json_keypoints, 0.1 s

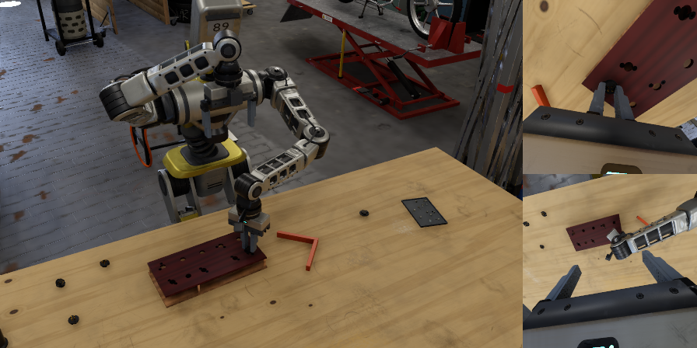R 388 -111 1207, 0 0 -100, 1 100 0, 110. L 429 -81 830, 0 0 -100, -86 -50 0, 17. Base. Camera 1393 -589 1794, -73 41 -55, 49 87 0
{"right": {"points": [387.6, -110.4, 1327.5, 387.6, -175.7, 1207.6, 388.3, -45.7, 1207.3]}, "left": {"points": [429.1, -81.0, 949.7, 412.7, -90.4, 829.8, 444.8, -71.7, 829.7]}, "base": [0.0, 0.0, 0.000]}

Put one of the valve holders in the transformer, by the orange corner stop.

{"left": {"points": [429.0, -80.9, 944.7, 415.3, -88.9, 824.8, 442.3, -73.2, 824.7]}, "base": [-0.1, 0.0, 0.000]}
